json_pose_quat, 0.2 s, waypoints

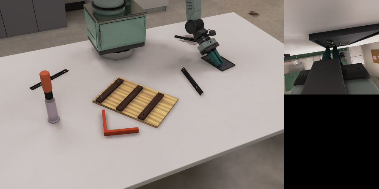R 333 419 21, 78 23 -58, -28 96 0, 11. Camera 1382 -508 884, -70 34 -63, 42 91 2
{"arm": {"position": [0.333, 0.419, 0.021], "rotation": [0.456, -0.128, 0.878, 0.066], "gripper": 0.011}}

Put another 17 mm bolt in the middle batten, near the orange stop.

{"arm": {"position": [0.333, 0.420, 0.021], "gripper": 0.000}}
